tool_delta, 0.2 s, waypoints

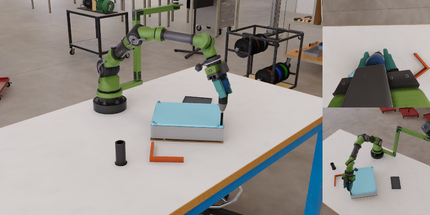R 259 576 1516, 38 89 -26, -57 0 -82, 41. Camera 803, 0 39 92, 100 0 0

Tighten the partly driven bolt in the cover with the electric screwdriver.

R497500507500499500460
